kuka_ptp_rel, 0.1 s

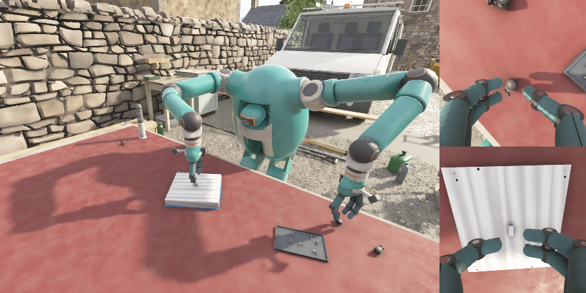R joints 101 36 -78 81 89 -85 -148, 520 -32 830, -5 -1 -100, -82 -57 5, 26, tips 0 -23 129, 12 21 131, -12 21 131. L joints 59 111 -67 117 -85 56 -9, 350 473 807, 0 0 -100, 84 -54 0, 29, tips 0 24 146, 12 -22 146, -12 -22 146. Torso joints 424. Base. Camera 1048 486 1312, -72 -55 -43, -61 79 2

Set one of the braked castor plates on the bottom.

R: GRIP(26.3)
L: PTP_REL {A1 -0.22, A2 -0.22, A3 -0.13, A4 0.02, A5 -0.35, A6 -0.29, A7 0.24}
L: GRIP(29.2)
